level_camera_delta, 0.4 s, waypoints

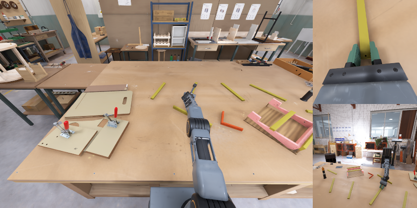R 306 600 825, 38 49 79, 90 0 -44, 27. Base. Camera 1383, 0 65 76, 100 0 0

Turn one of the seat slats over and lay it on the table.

R500493497500500499497 B500500500
